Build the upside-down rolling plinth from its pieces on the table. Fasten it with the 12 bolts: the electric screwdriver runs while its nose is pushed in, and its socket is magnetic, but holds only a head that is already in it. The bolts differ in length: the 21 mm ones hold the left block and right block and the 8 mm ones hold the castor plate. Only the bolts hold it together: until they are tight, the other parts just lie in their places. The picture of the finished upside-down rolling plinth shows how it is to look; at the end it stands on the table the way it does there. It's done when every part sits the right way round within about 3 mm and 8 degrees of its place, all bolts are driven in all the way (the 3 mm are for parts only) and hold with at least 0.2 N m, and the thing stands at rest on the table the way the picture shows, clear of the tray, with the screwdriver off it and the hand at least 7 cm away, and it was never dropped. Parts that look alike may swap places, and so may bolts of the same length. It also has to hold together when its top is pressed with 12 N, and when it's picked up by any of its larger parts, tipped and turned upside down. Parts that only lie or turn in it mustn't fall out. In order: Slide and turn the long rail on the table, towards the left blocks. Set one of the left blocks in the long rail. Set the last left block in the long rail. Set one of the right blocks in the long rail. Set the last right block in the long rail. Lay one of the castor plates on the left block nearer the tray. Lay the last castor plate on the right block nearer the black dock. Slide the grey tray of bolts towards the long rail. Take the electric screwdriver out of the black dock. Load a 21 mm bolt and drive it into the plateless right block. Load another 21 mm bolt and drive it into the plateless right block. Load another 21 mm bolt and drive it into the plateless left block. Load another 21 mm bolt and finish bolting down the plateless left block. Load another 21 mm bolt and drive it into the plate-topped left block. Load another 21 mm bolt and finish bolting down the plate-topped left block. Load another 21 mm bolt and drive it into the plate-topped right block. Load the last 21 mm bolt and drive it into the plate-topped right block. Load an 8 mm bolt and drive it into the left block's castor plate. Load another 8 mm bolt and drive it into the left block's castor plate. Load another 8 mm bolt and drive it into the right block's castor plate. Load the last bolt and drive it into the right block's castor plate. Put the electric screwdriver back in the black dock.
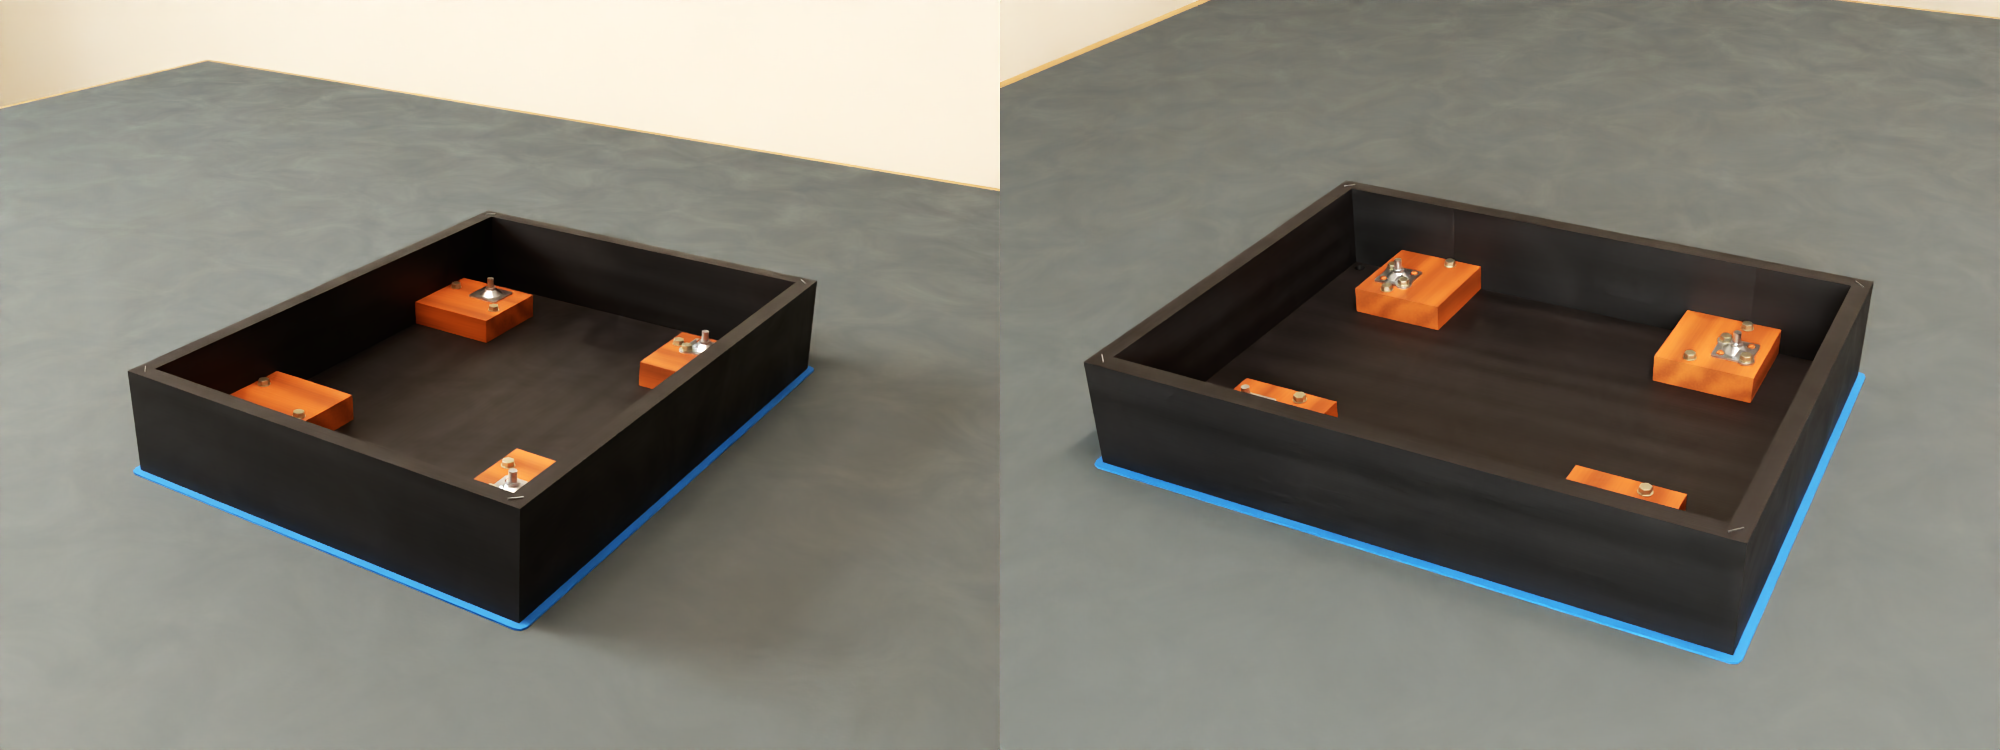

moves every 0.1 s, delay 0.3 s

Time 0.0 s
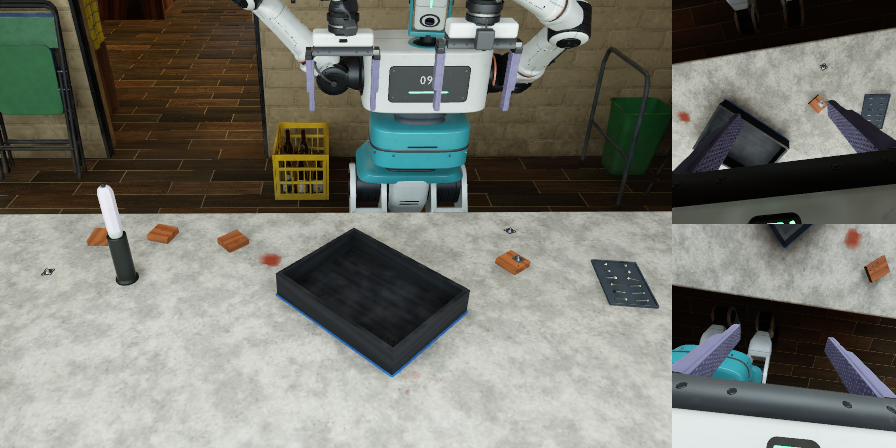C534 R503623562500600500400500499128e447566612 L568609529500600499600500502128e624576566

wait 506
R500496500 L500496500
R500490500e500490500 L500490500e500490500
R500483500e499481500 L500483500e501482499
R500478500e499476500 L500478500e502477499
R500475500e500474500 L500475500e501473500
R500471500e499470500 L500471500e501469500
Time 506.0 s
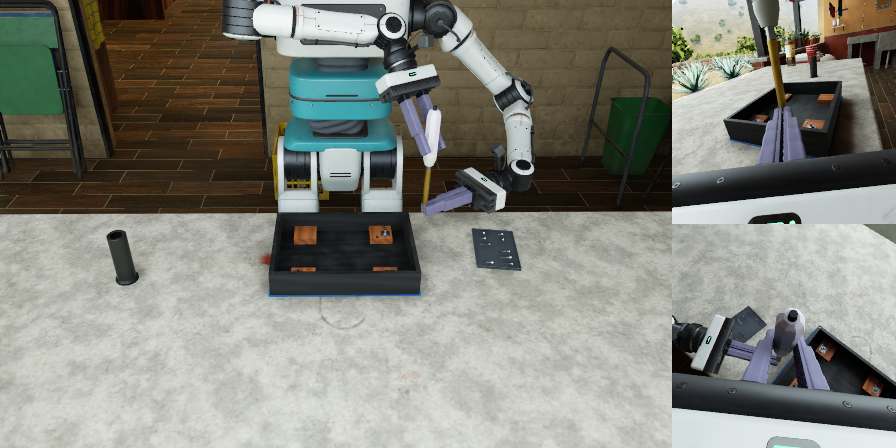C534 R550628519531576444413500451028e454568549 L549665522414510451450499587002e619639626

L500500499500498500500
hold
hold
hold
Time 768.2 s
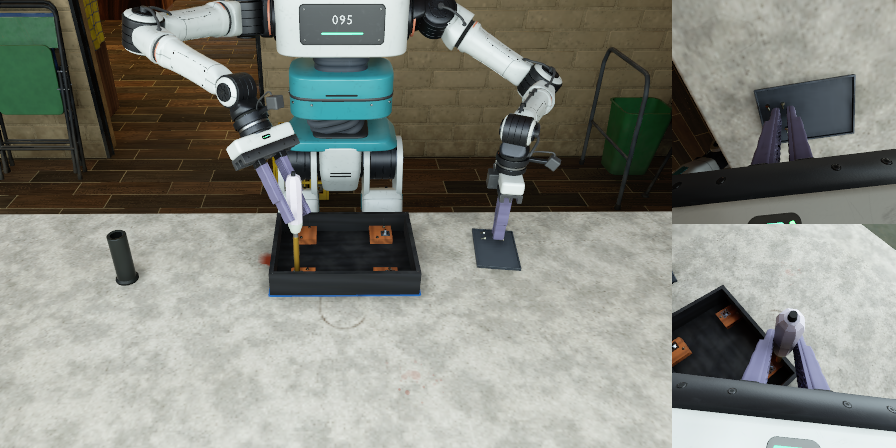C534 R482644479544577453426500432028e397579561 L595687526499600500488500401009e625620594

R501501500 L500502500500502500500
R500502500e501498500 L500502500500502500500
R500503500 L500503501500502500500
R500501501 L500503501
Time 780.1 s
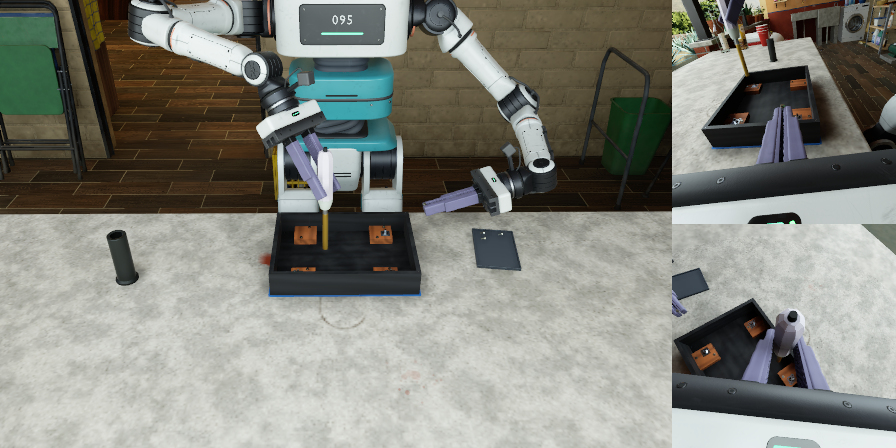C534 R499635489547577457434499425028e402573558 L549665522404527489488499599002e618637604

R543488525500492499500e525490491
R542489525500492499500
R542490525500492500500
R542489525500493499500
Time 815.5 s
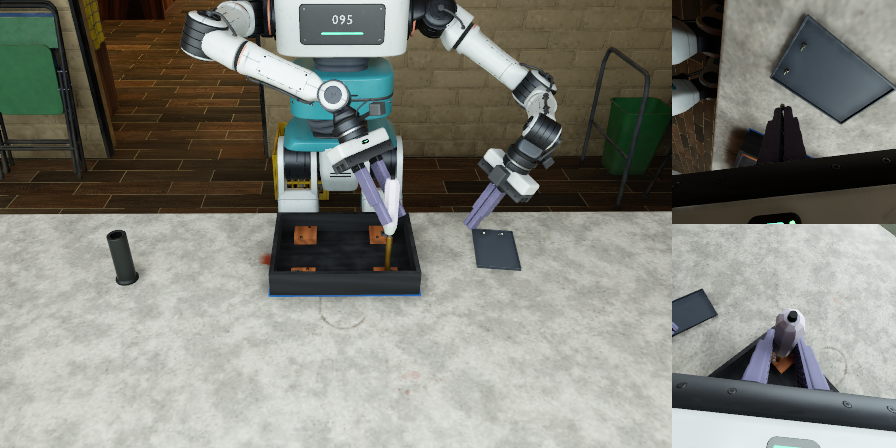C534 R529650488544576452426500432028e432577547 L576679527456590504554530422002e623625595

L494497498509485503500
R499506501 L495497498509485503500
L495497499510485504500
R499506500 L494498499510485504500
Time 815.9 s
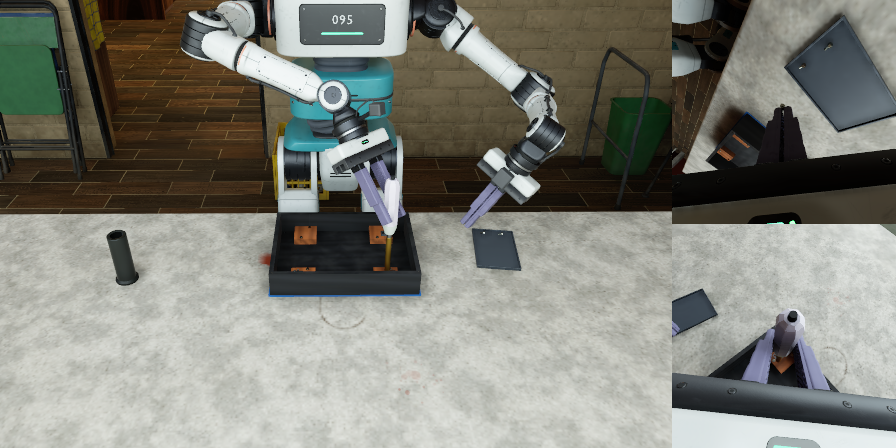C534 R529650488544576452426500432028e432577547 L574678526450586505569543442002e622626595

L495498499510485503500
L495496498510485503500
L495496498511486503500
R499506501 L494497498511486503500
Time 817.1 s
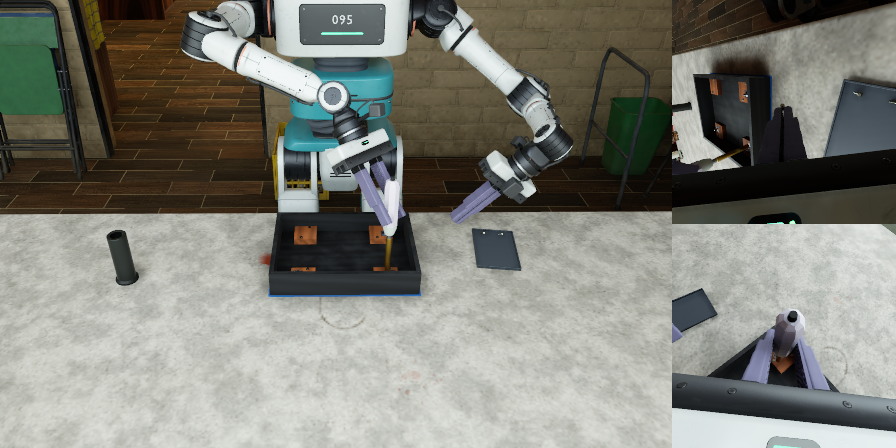C534 R529651488544576452426500432028e432578547 L566673525434575506574563522002e620629594

L495497498513488503500
L495497499513488503500e501499500
Re501500500 L494496499513488503500
L495496498513488503500
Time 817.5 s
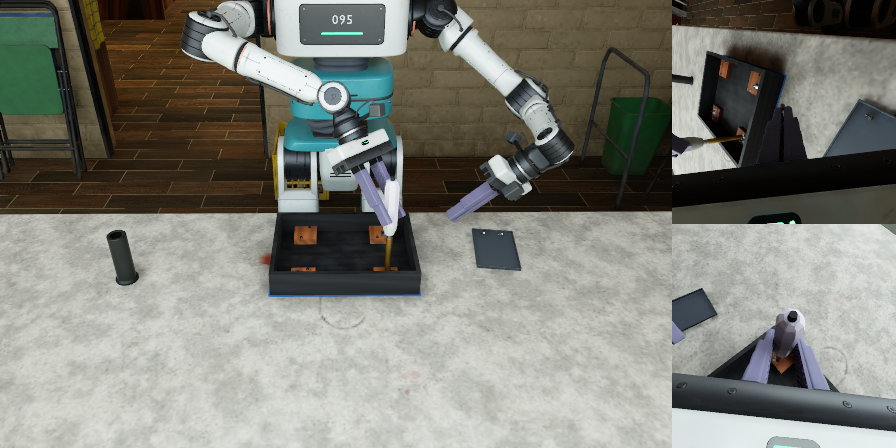C534 R529651488544576452426500432028e432578547 L564671524429571507564560548002e619629593

L495497498514488503500
L495497499514489503500
L495497499514489503500
L495497499514489503500
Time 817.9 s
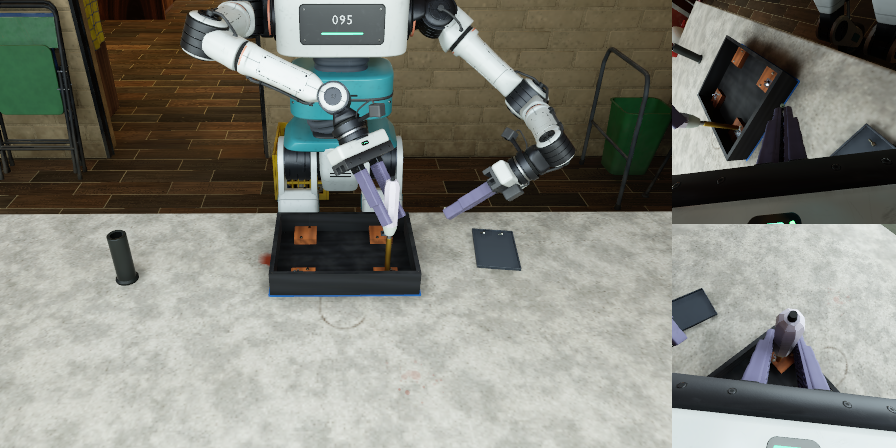C534 R529651488544576452426500432028e432577547 L561669523424565507549549573002e618629592

L494497499514490503500
L495497498514490503500
L495496498515490503500
L495497498515490503500
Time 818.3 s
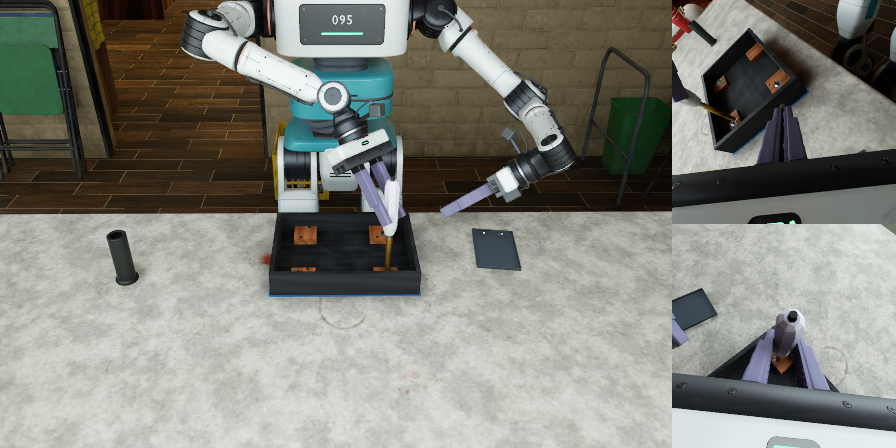C534 R529651488544576452426500432028e432577547 L559668523421561507535535587002e618630592

L495497499514491503500
L495497499513492503500
L491498500510494502500
L487499500507496501500
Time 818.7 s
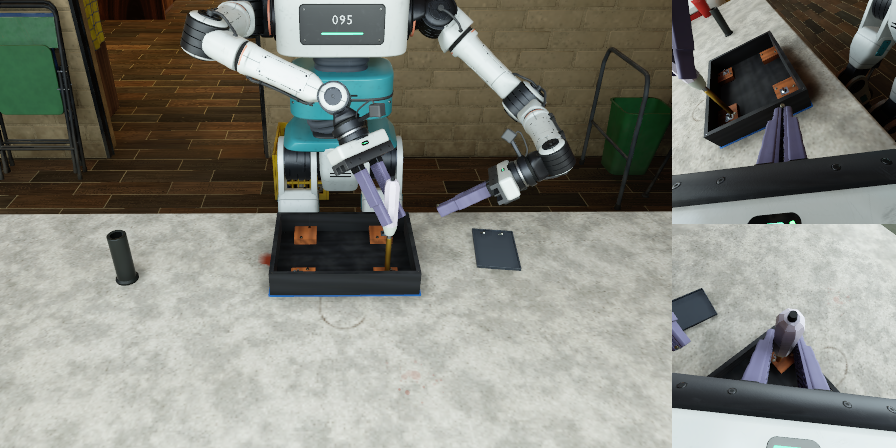C534 R529651488544576452426500432028e432577547 L557666522417555508519515597002e617631591

L487500500
L489500500
L492500500
L495500500
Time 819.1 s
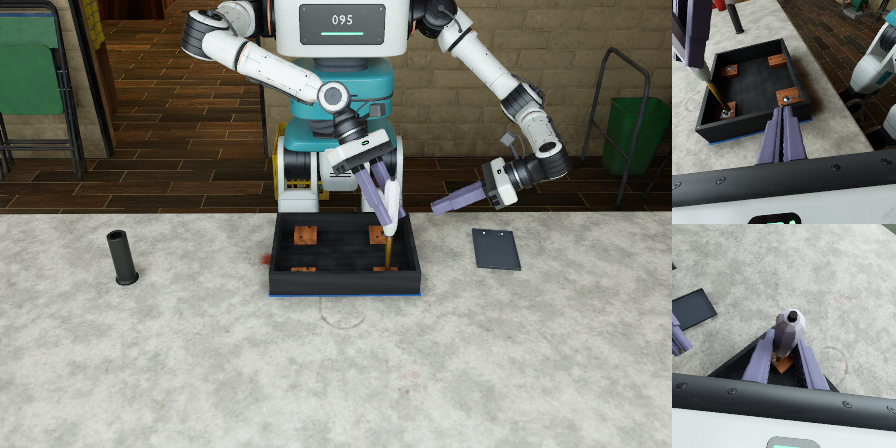C534 R529651488544576452426500432028e432577547 L553665522414551508509499600002e616632591

hold
hold
hold
hold
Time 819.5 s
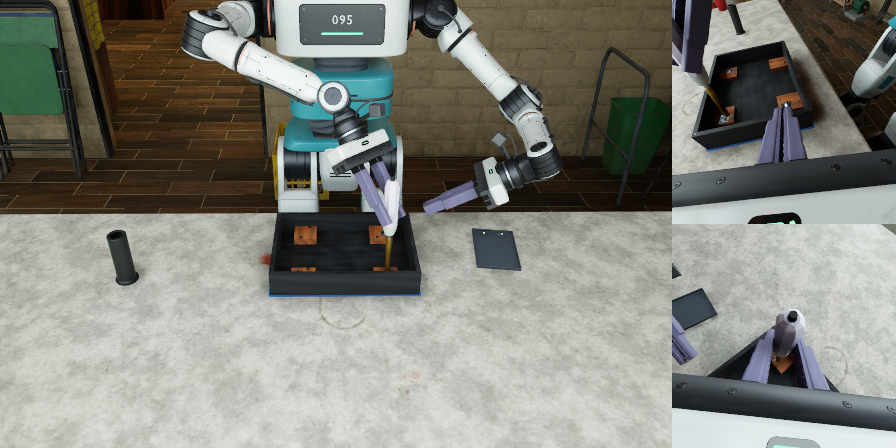C534 R529651488544576452426500432028e432577547 L549665522414551508509499600002e615633591

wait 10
R499498501
R500488501
R502475504500499500500
R506461509500497500500
R514465521501492501500
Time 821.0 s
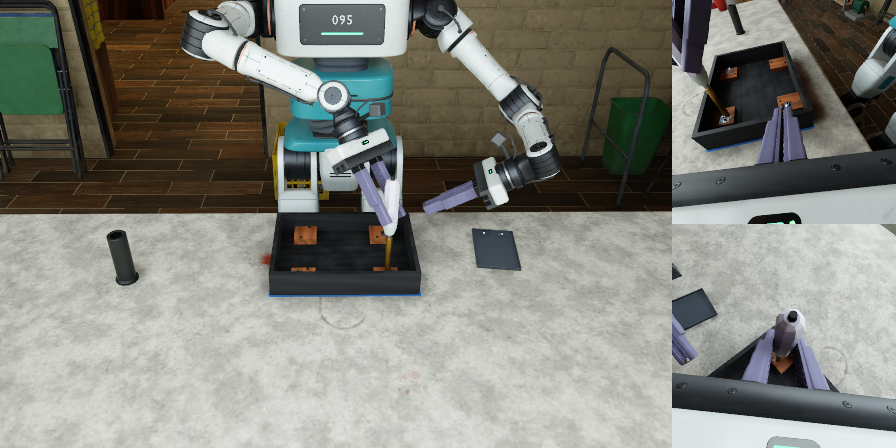C534 R529650488544576452426500432028e432577547 L549665522414551508509499600002e615633591

R523471533501487501500
R528476540500485500500
R529478541500485500500
R527480539500485500500e508490502
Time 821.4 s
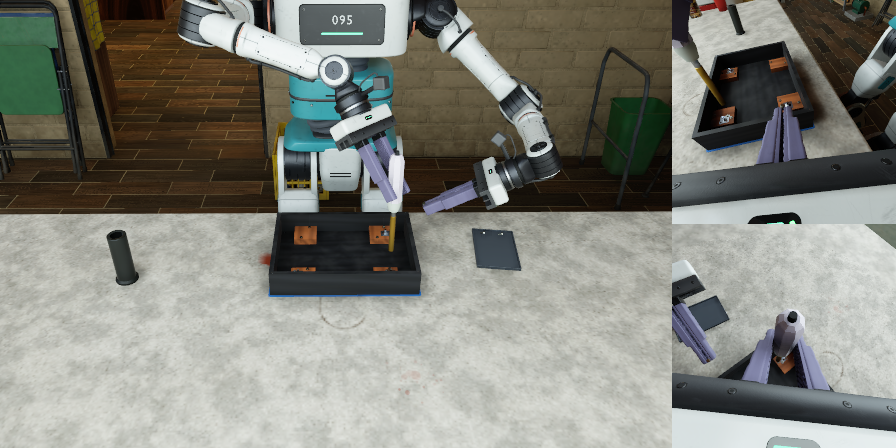C534 R532637493546577456431500428028e431570548 L549665522414551508509499600002e615633591

R526481536500486499500
R521485530500488499500
R515490522499491499500
R509497513500495499500
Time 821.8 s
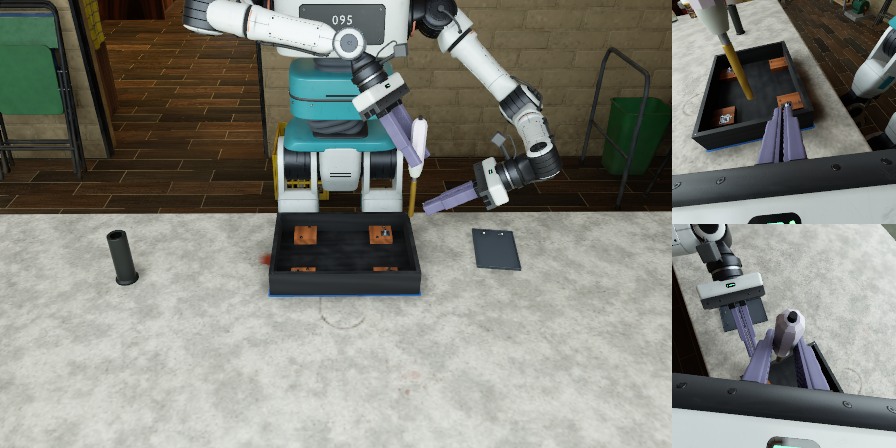C534 R544627511554577468449500414028e434565549 L549665522414551508509499600002e615633591

R504504505500498499500
R501506501
R499505500
hold
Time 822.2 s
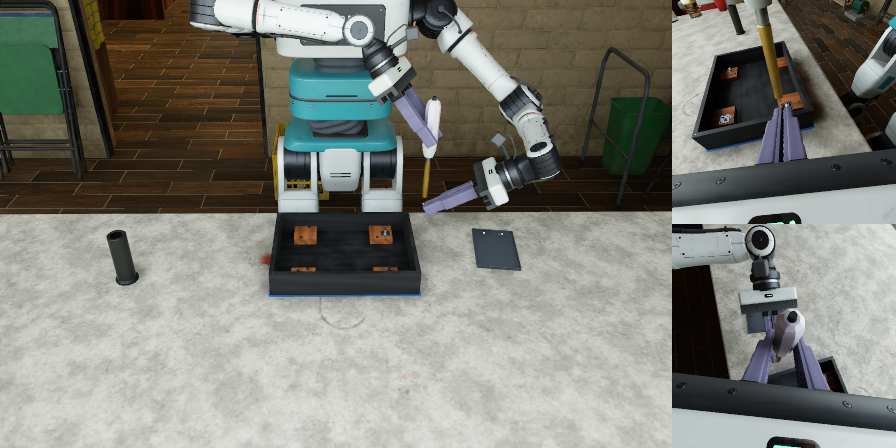C534 R552624521559577475461500408028e437565549 L549665522414551508509499600002e615633591

hold
R500500500
hold
hold
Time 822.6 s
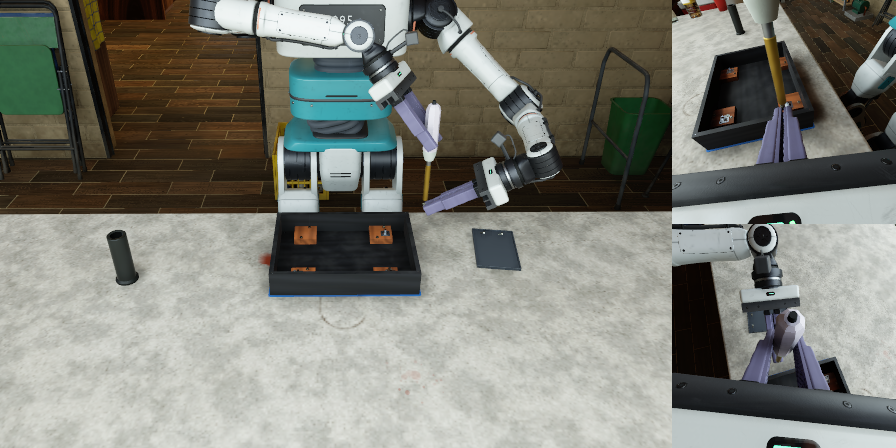C534 R552626521560576475462500408028e437565549 L549665522414551508509499600002e615633591

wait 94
R499500500
R499502500
R499503500
R499503500
R500502500
R500502500
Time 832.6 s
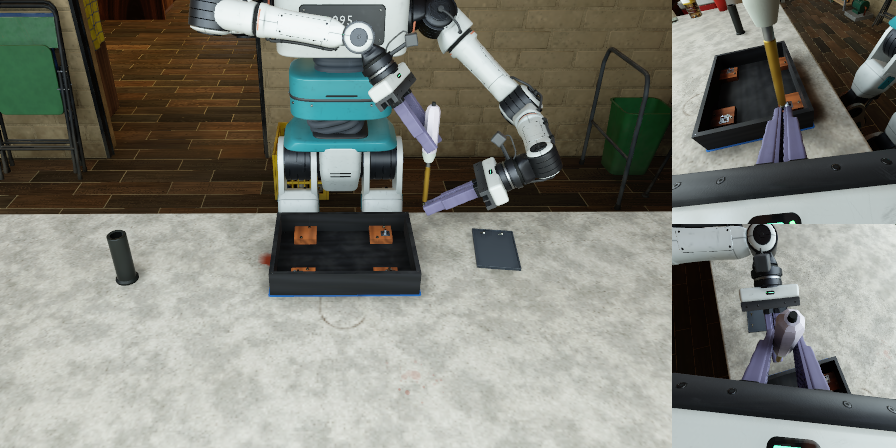C534 R551627521560576475462500408028e436566548 L549665522414551508509499600002e615633591

hold
R499501500500502500500 L500499500500498500500
R499500500500505500500 L500499500500495500500
R500500500500509501500 L500498500500491501500
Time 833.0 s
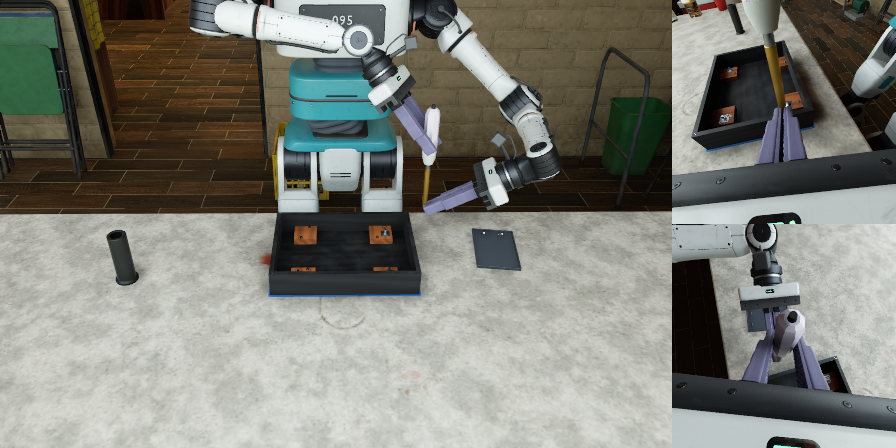C534 R551628521560576475462500408028e437566548 L549665522414551508509499600002e615633591

R499500499500513501500 L500499500500487501500
R499500499500516500500 L500499501500484501500
R499500499500517500500 L500499501500483500500
R499500499500517500500 L500499501500483500500
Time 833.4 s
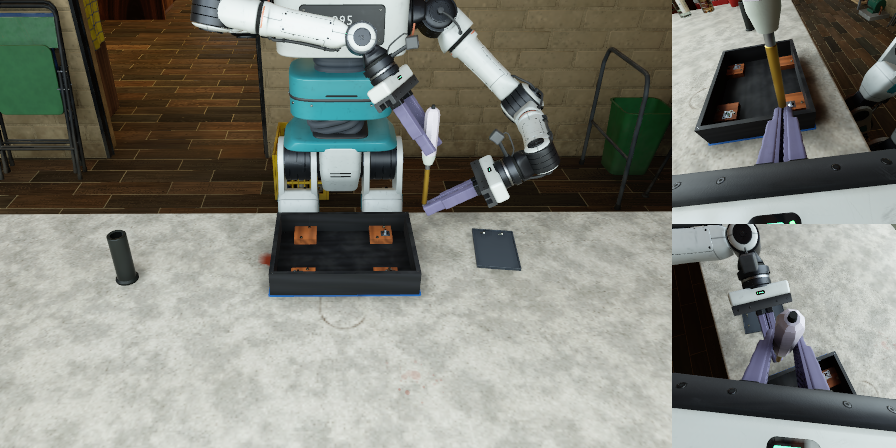C534 R551628520557577469452500412028e438564549 L549665522414551499499499600002e617633595

R499500499500517500500e519489505 L500500500500483501500e513491529
R499500499500516500500 L500499500500485501500
R500500500500512500500 L501500500500489500500
R500500500499507500500 L500500500500493500500
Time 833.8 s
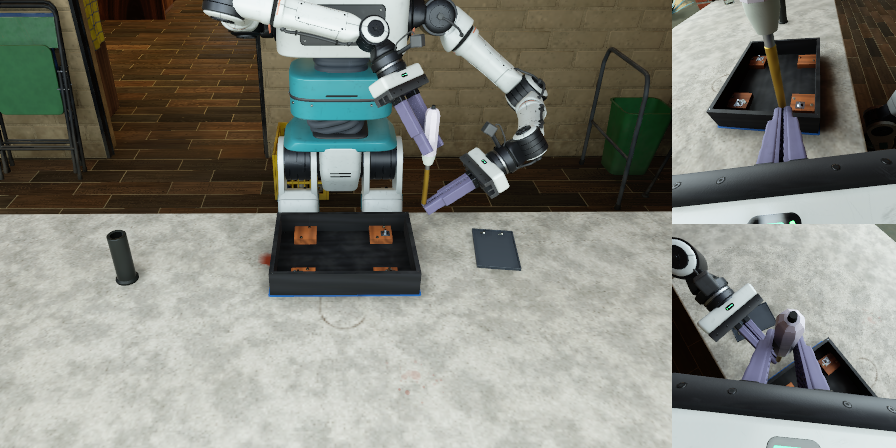C534 R551628520547577456431500428028e444560550 L549665522417551477472499596002e623632609

hold
R500500500500501499500
hold
hold
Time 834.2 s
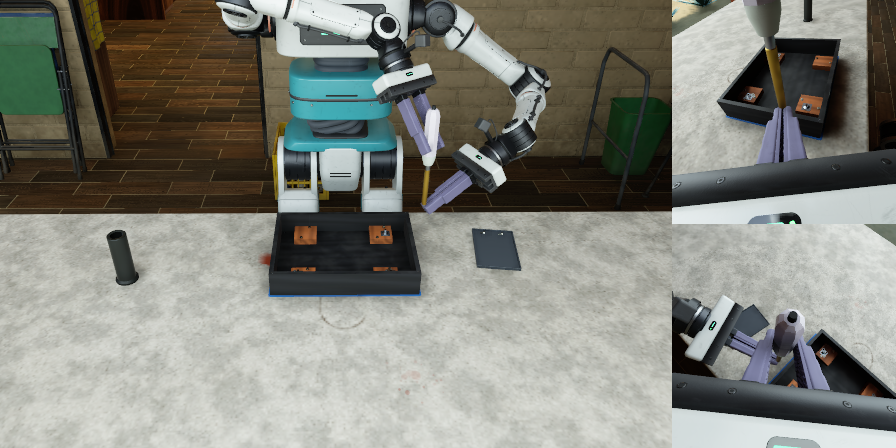C534 R550628519539577449421500439028e451557552 L549665522422551464458499591002e627629617

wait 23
L500500500500500500514
L500500500500500500512
hold
hold
R499499500
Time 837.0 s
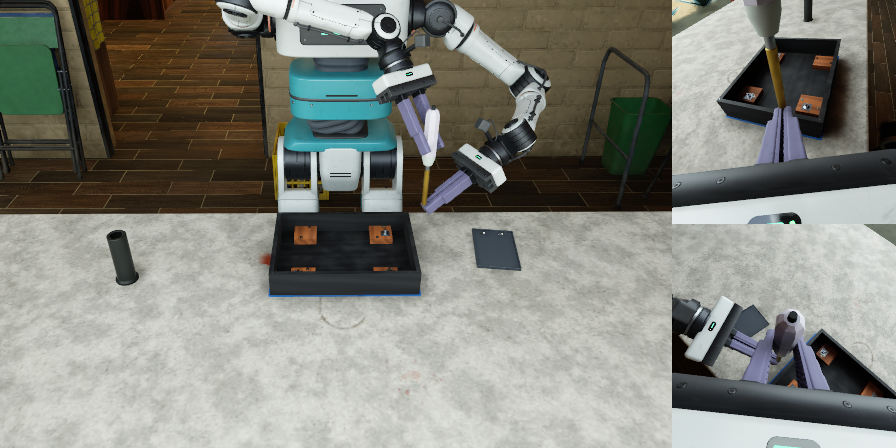C534 R550628519539576449420500440028e451557552 L549665522422551465458499591002e627629617

hold
L503500502
L511500506499500500500
L516500507497502498500
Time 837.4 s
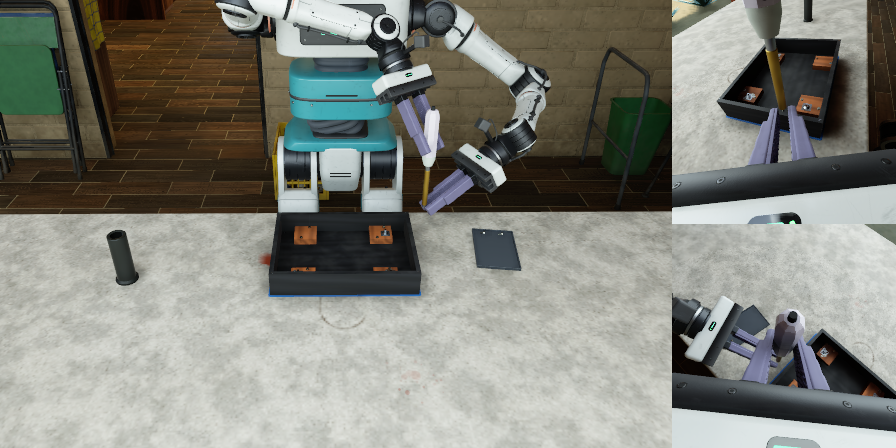C534 R550628519539576449420501439028e451557552 L549665522422551465458499591014e627629617

L514502505494506494503
L510503503491508491500
L507503501490510490500
R499498498 L507503501489511489500
